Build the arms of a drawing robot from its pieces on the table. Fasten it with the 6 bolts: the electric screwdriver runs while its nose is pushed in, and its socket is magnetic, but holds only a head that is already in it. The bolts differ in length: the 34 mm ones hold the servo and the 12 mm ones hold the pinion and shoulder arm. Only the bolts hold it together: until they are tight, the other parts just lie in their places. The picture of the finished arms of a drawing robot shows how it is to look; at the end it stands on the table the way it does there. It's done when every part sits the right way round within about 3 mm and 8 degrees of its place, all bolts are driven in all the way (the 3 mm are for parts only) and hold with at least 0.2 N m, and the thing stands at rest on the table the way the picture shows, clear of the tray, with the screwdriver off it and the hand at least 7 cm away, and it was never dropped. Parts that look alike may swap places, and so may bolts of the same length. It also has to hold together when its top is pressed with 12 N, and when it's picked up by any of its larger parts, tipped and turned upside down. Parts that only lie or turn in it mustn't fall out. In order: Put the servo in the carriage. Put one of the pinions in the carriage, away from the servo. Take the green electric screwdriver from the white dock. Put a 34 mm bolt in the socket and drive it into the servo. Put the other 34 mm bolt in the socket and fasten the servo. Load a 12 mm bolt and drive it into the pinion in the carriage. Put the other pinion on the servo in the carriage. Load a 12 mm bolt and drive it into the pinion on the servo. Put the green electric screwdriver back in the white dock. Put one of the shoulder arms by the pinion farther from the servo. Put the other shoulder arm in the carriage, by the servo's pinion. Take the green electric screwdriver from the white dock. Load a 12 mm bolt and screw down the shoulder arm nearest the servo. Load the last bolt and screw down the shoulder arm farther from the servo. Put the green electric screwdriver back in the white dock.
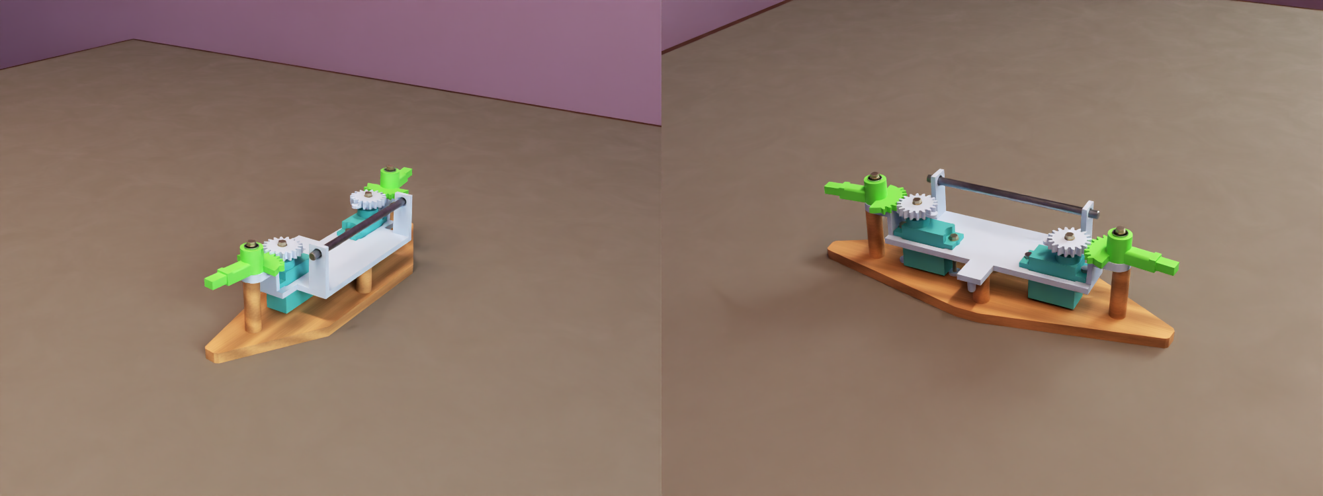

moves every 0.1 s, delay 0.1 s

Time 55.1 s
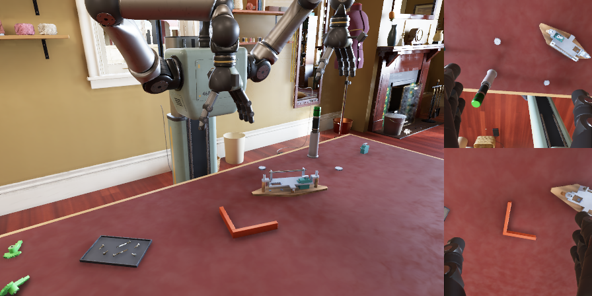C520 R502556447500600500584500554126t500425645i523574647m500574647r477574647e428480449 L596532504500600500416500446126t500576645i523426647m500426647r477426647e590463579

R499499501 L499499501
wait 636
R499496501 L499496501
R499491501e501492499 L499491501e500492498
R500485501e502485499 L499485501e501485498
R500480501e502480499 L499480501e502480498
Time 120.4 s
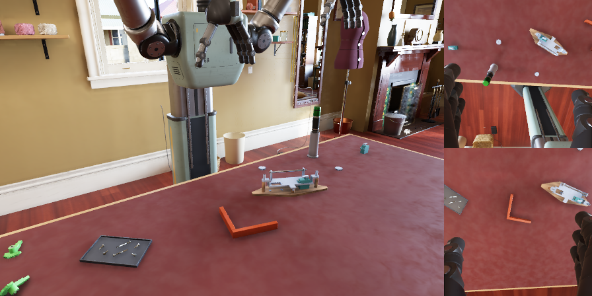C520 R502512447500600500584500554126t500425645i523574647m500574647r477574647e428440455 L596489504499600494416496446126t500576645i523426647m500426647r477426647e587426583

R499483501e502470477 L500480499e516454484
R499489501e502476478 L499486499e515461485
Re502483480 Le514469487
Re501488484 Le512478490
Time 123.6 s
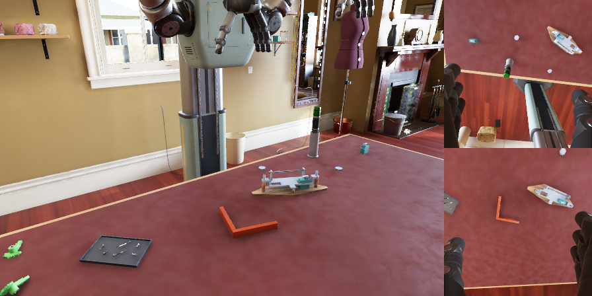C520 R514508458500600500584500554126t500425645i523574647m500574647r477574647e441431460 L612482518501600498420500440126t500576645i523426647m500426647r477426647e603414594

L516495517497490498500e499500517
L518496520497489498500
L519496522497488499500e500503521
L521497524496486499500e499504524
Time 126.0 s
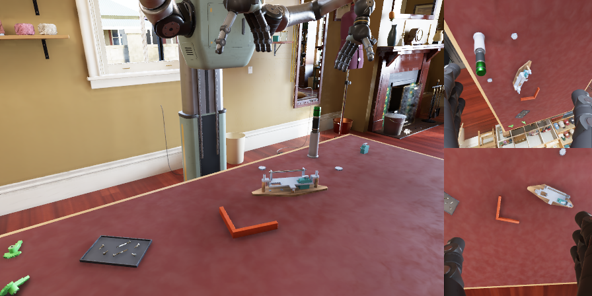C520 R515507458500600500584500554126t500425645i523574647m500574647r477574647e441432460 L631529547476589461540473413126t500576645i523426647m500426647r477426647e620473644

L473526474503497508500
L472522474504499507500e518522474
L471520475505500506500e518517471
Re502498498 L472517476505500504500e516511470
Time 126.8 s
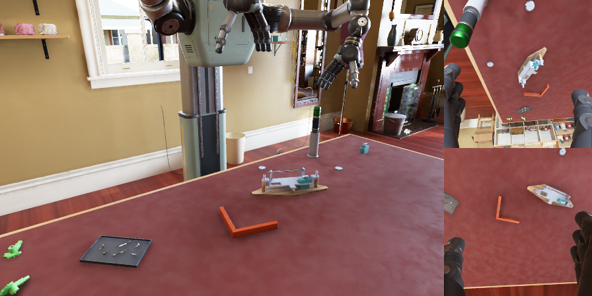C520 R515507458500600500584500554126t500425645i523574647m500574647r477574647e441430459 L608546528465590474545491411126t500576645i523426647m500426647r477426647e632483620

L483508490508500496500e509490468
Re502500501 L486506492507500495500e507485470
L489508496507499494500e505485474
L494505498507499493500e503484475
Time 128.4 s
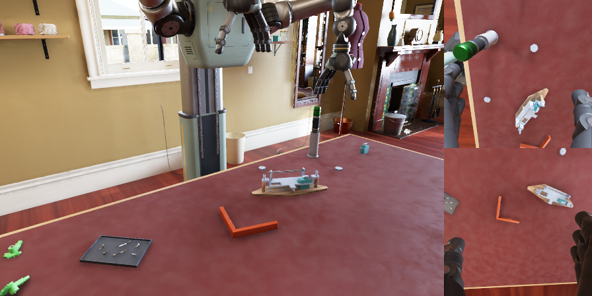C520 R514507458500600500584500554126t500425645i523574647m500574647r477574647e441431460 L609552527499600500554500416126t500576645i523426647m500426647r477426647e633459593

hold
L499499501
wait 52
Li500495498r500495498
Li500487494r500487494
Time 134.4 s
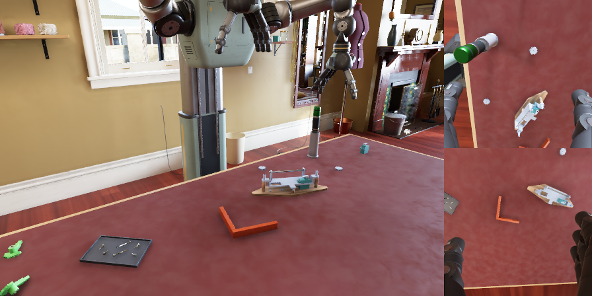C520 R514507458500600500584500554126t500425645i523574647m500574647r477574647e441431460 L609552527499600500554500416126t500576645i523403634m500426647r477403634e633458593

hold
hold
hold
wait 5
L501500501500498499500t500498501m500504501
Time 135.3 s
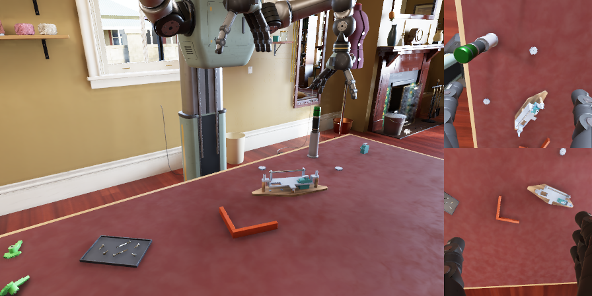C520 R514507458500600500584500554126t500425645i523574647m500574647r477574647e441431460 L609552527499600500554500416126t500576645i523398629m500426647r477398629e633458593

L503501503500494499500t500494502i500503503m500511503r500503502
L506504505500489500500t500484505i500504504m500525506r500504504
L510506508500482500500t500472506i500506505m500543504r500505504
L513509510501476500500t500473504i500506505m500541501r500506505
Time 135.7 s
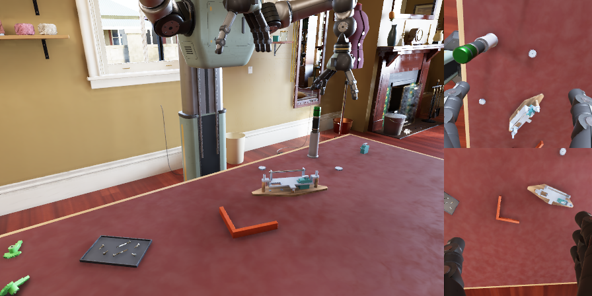C520 R514508458500600500584500554126t500425645i523574647m500574647r477574647e441431460 L611553528500600500564500423105t500566648i523400632m500443651r477400631e633460595

L515511511501473500500t500471501i500506505m500540494r500506505
L517512511501472500500t500480496i500507505m500524489r500507505e501507510
L517512511501471500500t500497494i500493494m500484496r500493494
L517512511501470500500t500506494i500493494m500471500
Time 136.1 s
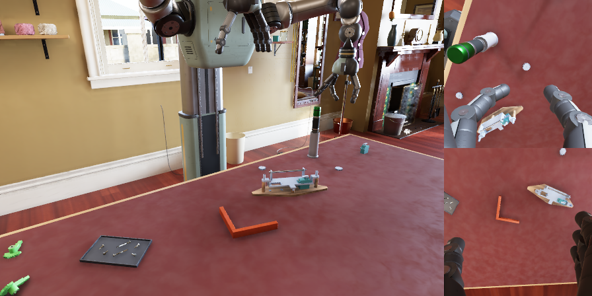C520 R514508458500600500584500554126t500425645i523574647m500574647r477574647e441432460 L619559533499600502589501455031t500537650i523408638m500488645r477408637e634465600

L516512511501471499500t500506496i500491493m500475502
L516514511501471499500t500501498m500491500
L516515511501471499500t500499499m500498500
L516516511501471499500t500500499i500499499m500499500e500507506
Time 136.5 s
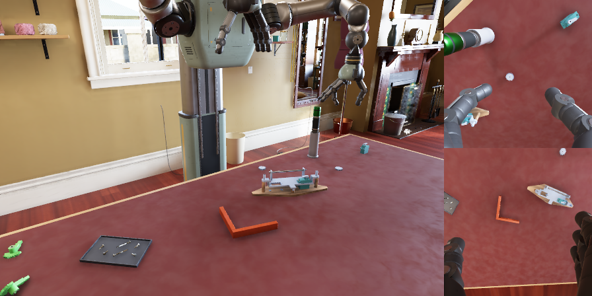C520 R514507458500600500584500554126t500425645i523574647m500574647r477574647e441432460 L626565537499600503600501498063t500542645i523398630m500460647r477398630e634469604

L517516512501471499500t500499500m500501500
L517516512501471499500t500496500m500504500
L516516512501471499500m500506499
L516517511501471499500t500487498i500504503m500519496r500504503
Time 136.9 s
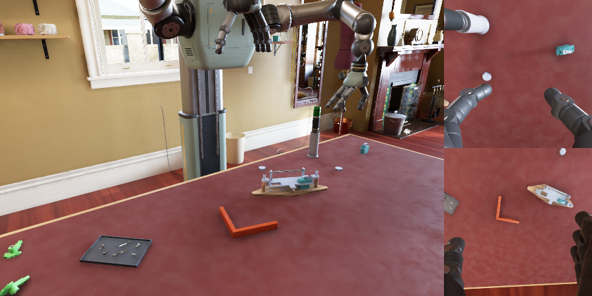C520 R514507458500600500584500554126t500425645i523574647m500574647r477574647e441432460 L634572542498600504591500541059t500540645i523398629m500462647r477398629e634473607

L516518511501471499500t500475494i500506505m500535489r500506505e501505501
L516518510501471498500t500474493i500506505m500534488r500506505
L517518511501471498500t500470489i500506505m500535483r500506505
L517519512501471499500t500481494i500506505m500518494r500507505e500514503
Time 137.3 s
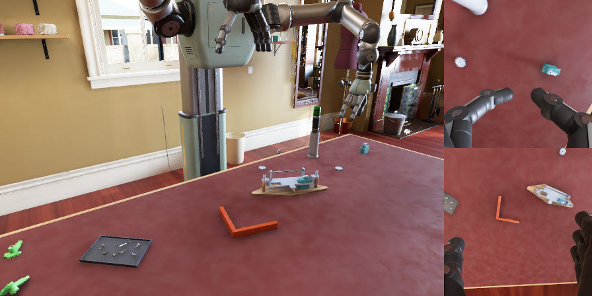C520 R514508458500600500584500554126t500425645i523574647m500574647r477574647e441432460 L643582547498600505560497580000t500513639i523404635m500500635r477404635e635476608

Re502500500 L517518511501471499500t500484495i500507505m500513496r500507504
L517520513501469498500t500489498i500507504m500507500r500507504e501511499
L518519511501469498500t500508505i500493494m500482510r500490492
L517523513501468498500i500489492r500489492e500517498
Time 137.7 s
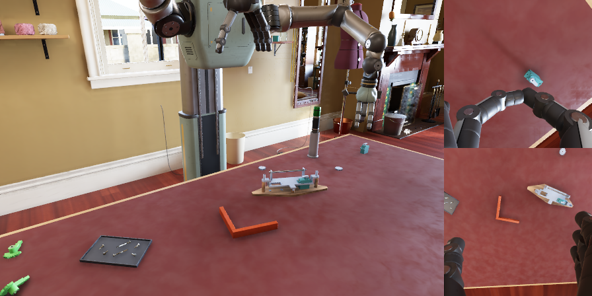C520 R515507458500600500584500554126t500425645i523574647m500574647r477574647e441432460 L650590551497600506524495597000t500512642i523411640m500500638r477411639e635481608

L518523511501467498500i500488491
L516526512501469498500r500496497
L515525510501473498500r500497498
L511523508501479498500i500498498
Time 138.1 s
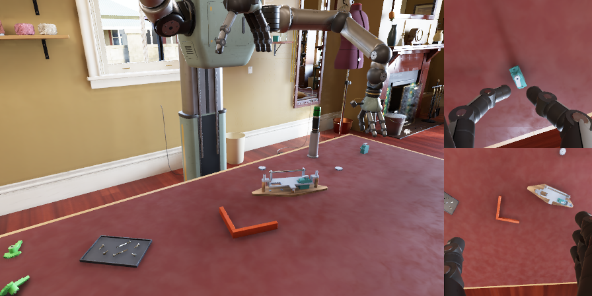C520 R515508458500600500584500554126t500425645i523574647m500574647r477574647e441431460 L659601556497600506477493597019t500520645i523399631m500483647r477400631e635487606

L507520505500486499500m500499500r500498499
L504515503500492499500r500499499
L501510501
L499504500
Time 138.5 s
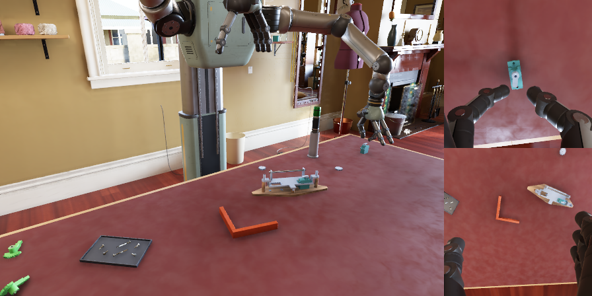C520 R515507458500600500584500554126t500425645i523574647m500574647r477574647e441431460 L662609558497600507459493591020t500520645i523399631m500482647r477398629e635490603

hold
hold
hold
L499499500
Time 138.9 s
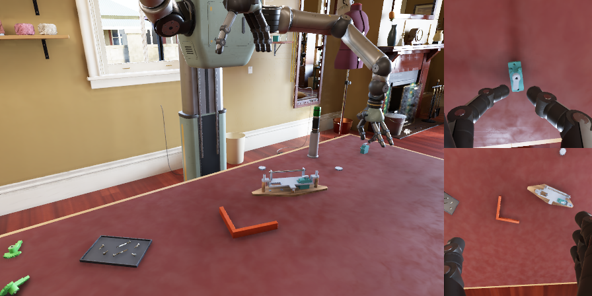C520 R514507458500600500584500554126t500425645i523574647m500574647r477574647e441431460 L662610558497600506459493591020t500520645i523399631m500482647r477398629e635491603

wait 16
L499500500
L500502500
L500506500
L500509500499499500500
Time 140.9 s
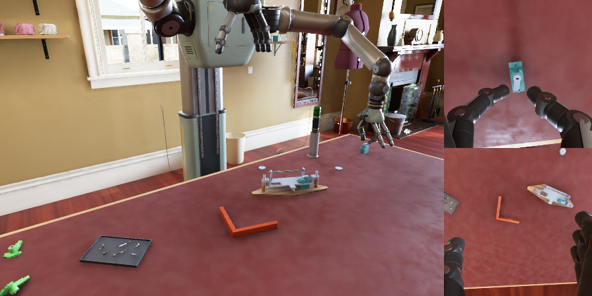C520 R514507458500600500584500554126t500425645i523574647m500574647r477574647e441431460 L662612558497600506459493591020t500520645i523399631m500482647r477398629e635492602

L499509500
L499506500
L499503500
hold
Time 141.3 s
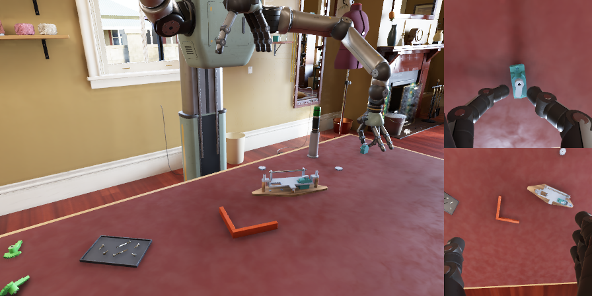C520 R515507458500600500584500554126t500425645i523574647m500574647r477574647e441431460 L663615558497600506458494591020t500520645i523399631m500482647r477398629e635493601

hold
L499499501t500497500i500498498m500503500
Lt500499500m500502500
Lt500496499i500499499m500507498r500502502
Lt500492498i500502502m500511496r500505504
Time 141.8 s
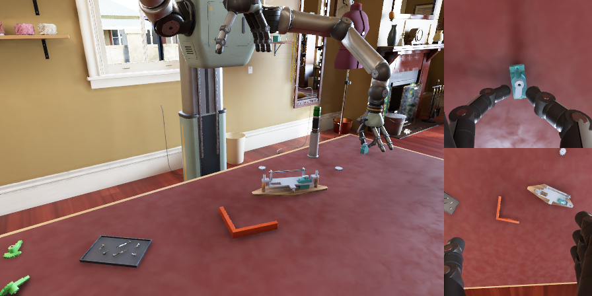C520 R514507458500600500584500554126t500425645i523574647m500574647r477574647e441431460 L663615558497600506458494591015t500518645i523400631m500485646r477398629e635493601

Lt500491497i500506505m500513495r500506505
Lt500492497i500507506r500506505
Lt500494498i500507505m500507498r500506505
Li500505504r500507505
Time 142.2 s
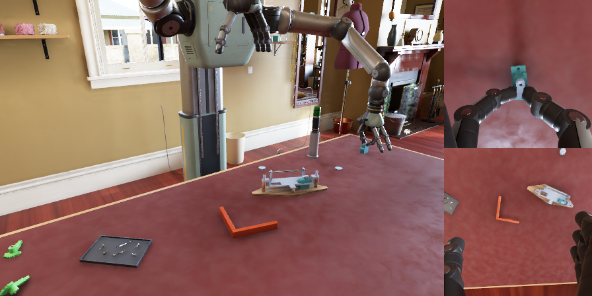C520 R514507458500600500584500554126t500425645i523574647m500574647r477574647e441431460 L663615558497600506458494591003t500513643i523407637m500492644r477405635e635493601

Li500505503r500507504
Lt500494498i500505503m500508497r500507504
L498498500r500507504
L499495500i500504502r500507504
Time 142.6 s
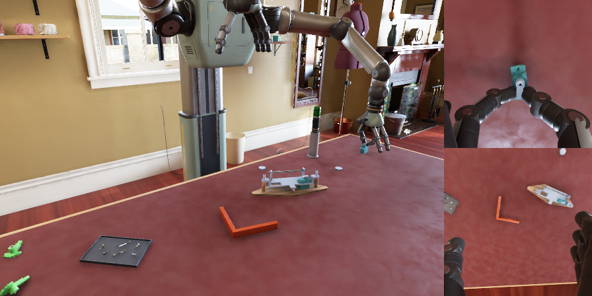C520 R514507458500600500584500554126t500425645i523574647m500574647r477574647e441431460 L663615558497600506458494591002t500513644i523413641m500492644r477413640e635493601

L499492500i500504502r500507504
L499487500i500504502r500507503
L499485500i500504502
L499487500i500504502
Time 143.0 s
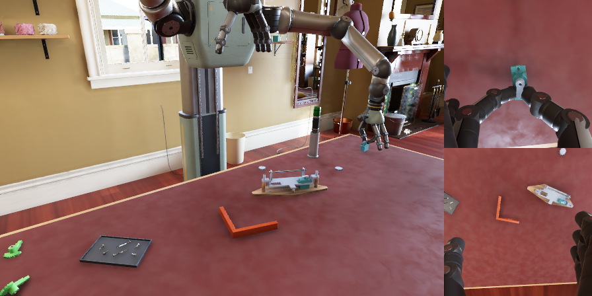C520 R515507458500600500584500554126t500425645i523574647m500574647r477574647e441431460 L663611558497600505458494591002t500513644i523417643m500492644r477422645e635491603

L498491501i500504502
hold
Li500502501
hold
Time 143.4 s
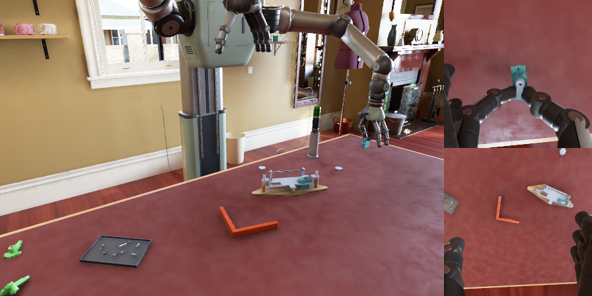C520 R514507458500600500584500554126t500425645i523574647m500574647r477574647e441431460 L663609558497600506458494591002t500513644i523422645m500492644r477423645e635491604

hold
Li500501500
hold
Lm500509496
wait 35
L495497498500501500500
L491494494
L484490489499502500500e501494497
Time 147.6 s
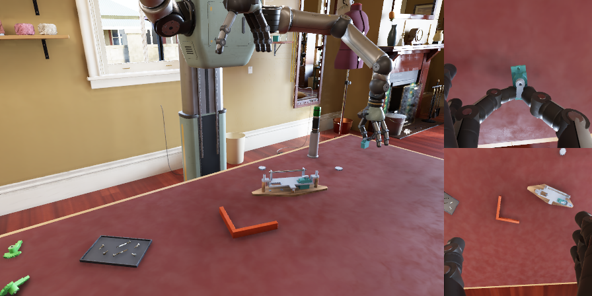C520 R515507458500600500584500554126t500425645i523574647m500574647r477574647e441431460 L662608557497600506459494591002t500513644i523422645m500492644r477423645e635490604

L476487484499503500500t500495499
L470485479499503501500
L465484475498504501500t500494498m500510496
L464484473498504501500
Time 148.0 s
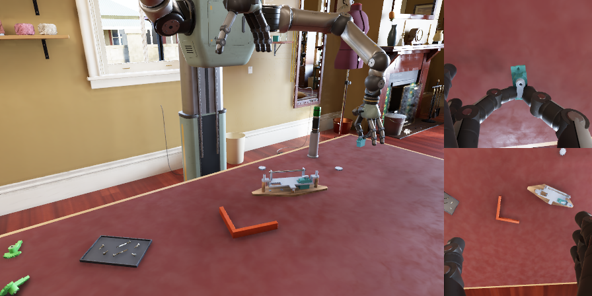C520 R514508458500600500584500554126t500425645i523574647m500574647r477574647e441431460 L651603549496600504463495593002t500513644i523422645m500492644r477423645e635488604

L464486473498504501500
L464487473498504501500t500493498e502496484
L463488472498504501500
L463489472498504501500
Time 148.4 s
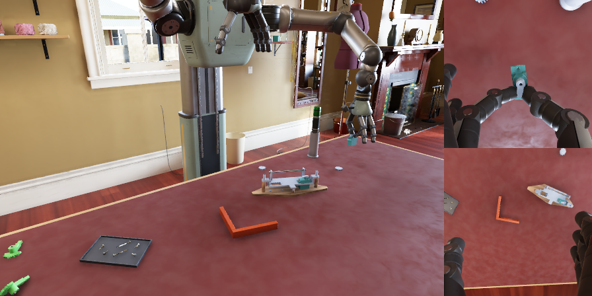C520 R515507458500600500584500554126t500425645i523574647m500574647r477574647e441431460 L633597536495600501469498595002t500513645i523422645m500493645r477423645e636486598

L461489472498505501500
L462490471498505501500e501497473
L463491471498505501500
L464492472498504501500
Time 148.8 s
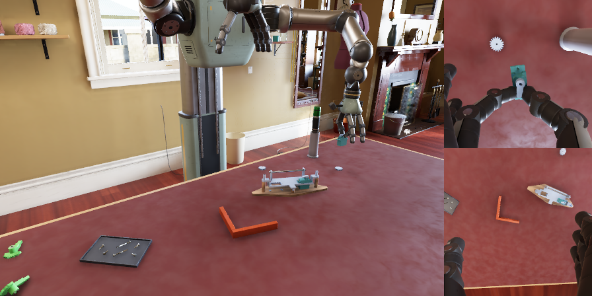C520 R514508458499600500584500554126t500425645i523574647m500574647r477574647e441433460 L617593524494600498476500597002t500513645i523422645m500492645r477423645e636486588

L462492472498504501500
L462495473498504501500
L462494471497505501500
L462496472497505501500e492500464
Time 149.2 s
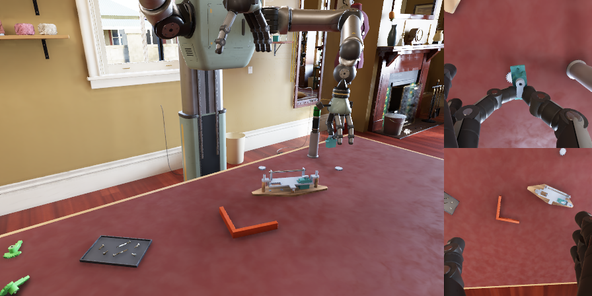C520 R514507458500600500584500554126t500425645i523574647m500574647r477574647e441432460 L603591513493600496482502598002t500513645i523422645m500492645r477423645e634487575

L461497473497505500500
L461499473498504500500
L461500473498504501500
L463500472497504501500
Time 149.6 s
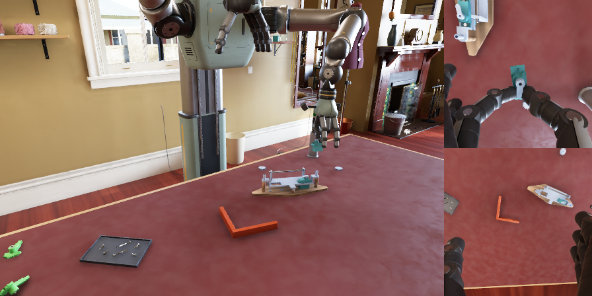C520 R514508458500600500584500554126t500425645i523574647m500574647r477574647e441432460 L586590501492599494488505599002t500513645i523422645m500492645r477423645e629488559

L462501472497505500500e481504463
L463502473497505500500
L462503473497504500500t500493497
L463505474498504501500
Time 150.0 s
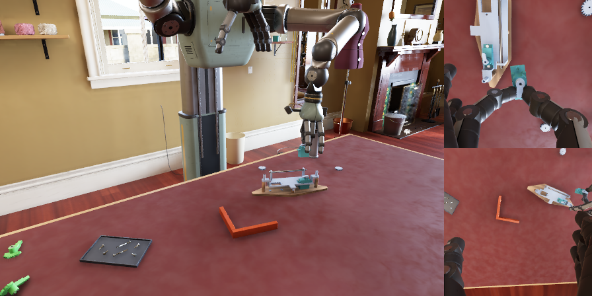C520 R514508458500600500584500554126t500425645i523574647m500574647r477574647e441431460 L570591488491599490495509599002t500512645i523422645m500492645r477423645e620491544

L465505473498504501500e475506468
L466508475497504500500
L466508476497504500500
L472509481498504500500
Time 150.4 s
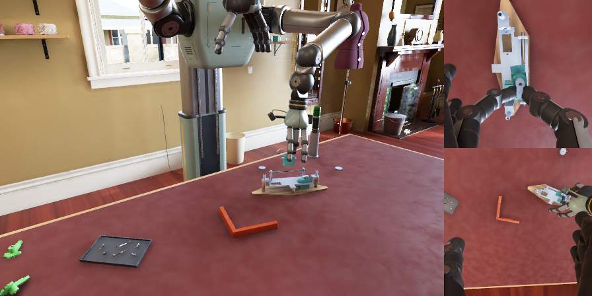C520 R514508458500600500584500554126t500425645i523574647m500574647r477574647e441431460 L552595475489599488502512599002t500512645i523422645m500492645r477423645e609494531

L479510485498503500500
L487509491
L494506496
hold
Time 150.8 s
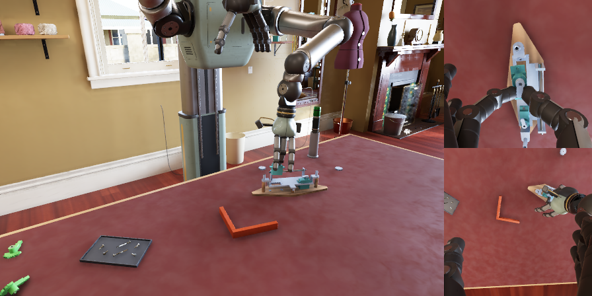C520 R514508458500600500584500554126t500425645i523574647m500574647r477574647e441431460 L546599470489598487505514599002t500512645i523422645m500492645r477423645e602498527

hold
hold
hold
hold
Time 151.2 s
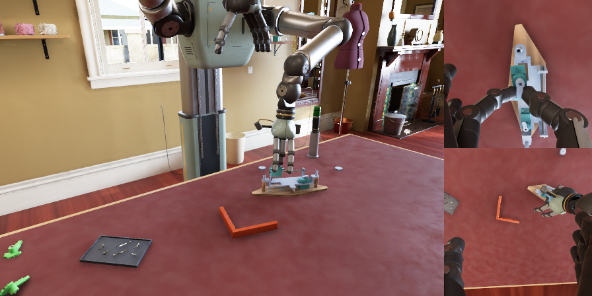C520 R514508458500600500584500554126t500425645i523574647m500574647r477574647e441431460 L546599470489598486505514599002t500512645i523422645m500492645r477423645e603498527

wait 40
L500501501
L500503501501501500500
L500506502502501500500
L500509502502501500500
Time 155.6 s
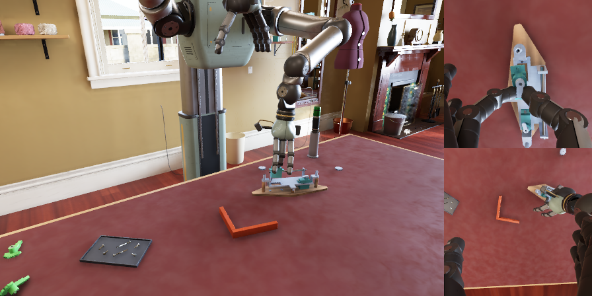C520 R514508458500600500584500554126t500425645i523574647m500574647r477574647e441431460 L546601471489599489506512599002t500512645i523422645m500492645r477423645e602499526

L500510502
L500507501
L500503501
hold
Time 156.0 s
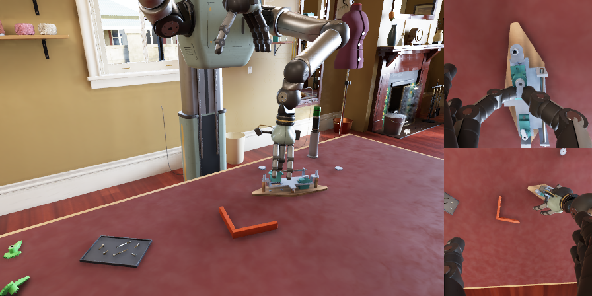C520 R514508458500600500584500554126t500425645i523574647m500574647r477574647e441431460 L546604471489599489506511599002t500512645i523422645m500492645r477423645e601501526

hold
hold
hold
hold
hold
hold
hold
hold
hold
hold
hold
hold
hold
hold
hold
Lm500509496
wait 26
L500501501
L500503501e497499498
L500504502
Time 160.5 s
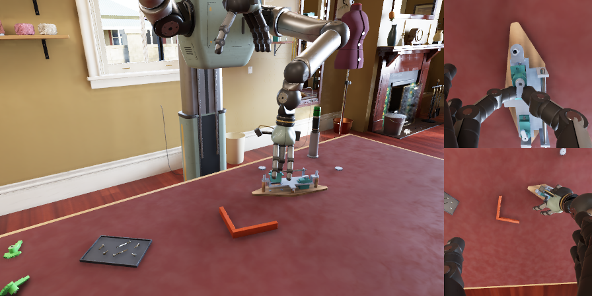C520 R514507458500600500584500554126t500425645i523574647m500574647r477574647e441431460 L546605471489599489506511599002t500512645i523422645m500492645r477423645e600501526

L500503502
L499503502
L500501501
L501501502
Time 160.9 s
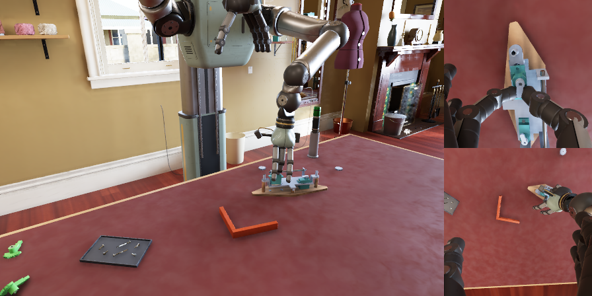C520 R514508458500600500584500554126t500425645i523574647m500574647r477574647e441431460 L546607471489599489506512599002t500512645i523422645m500492645r477423645e600501526

L502500502
L502499502
L502499502
L501499502
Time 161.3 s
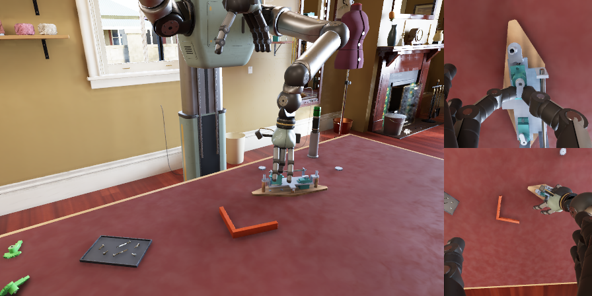C520 R514508458500600500584500554126t500425645i523574647m500574647r477574647e441431460 L546607471489599489506512599002t500512645i523422645m500492645r477423645e600501526

L501499503
hold
hold
L500500502
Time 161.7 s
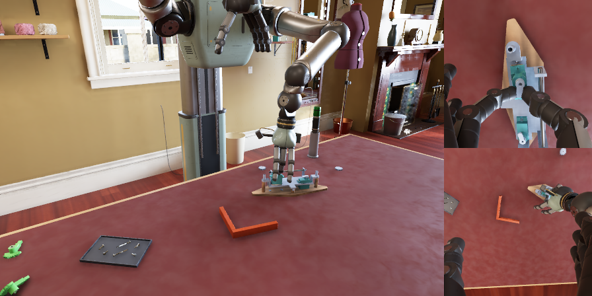C520 R514508458500600500584500554126t500425645i523574647m500574647r477574647e441431460 L547607472489599489506512599002t500512645i523422645m500492645r477423645e601501526

hold
L501500502
hold
hold
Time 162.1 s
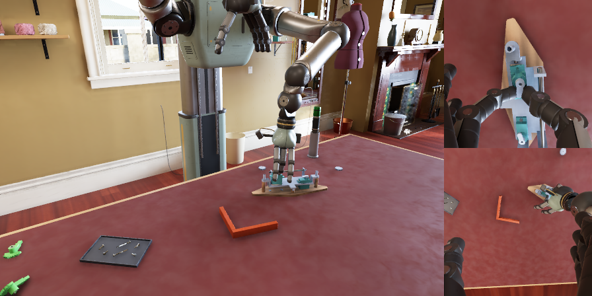C520 R514508458500600500584500554126t500425645i523574647m500574647r477574647e441431460 L547607472489599489506512599002t500512645i523422645m500492645r477423645e601502527

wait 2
L500500501501500500500
L500500499504500499500
L499500497507500497500
L498500496508501496500
